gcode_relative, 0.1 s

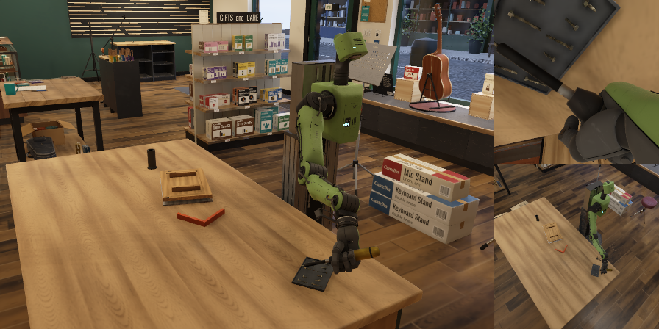R 707 -555 81, 63 -77 -2, 27 25 -93, 0, tips 35 63 103, 20 37 69, 6 36 68, -9 33 62. Base. Camera 1438 -1302 750, -80 49 -34, 51 86 1

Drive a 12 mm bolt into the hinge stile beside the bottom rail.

G91 G1 X0.3 Y0.5 Z2.2 A0.1 B0.2 C0.0 S0.0
